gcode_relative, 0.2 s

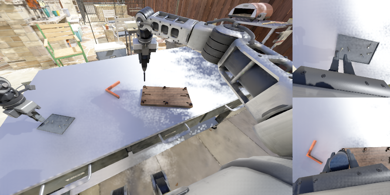R 646 -179 219, 33 -6 -94, -19 -98 0, 34. L 532 400 51, 1 0 -100, -50 -87 0, 14. Base. Head -18 45. Camera 118 -25 467, 67 -21 -71, -30 -95 0

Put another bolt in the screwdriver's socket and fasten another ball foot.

T1 G91 G1 X0.0 Y0.0 Z0.0 A0.0 B0.0 C0.0 S24.2
T2 G91 G1 X0.1 Y0.0 Z-2.4
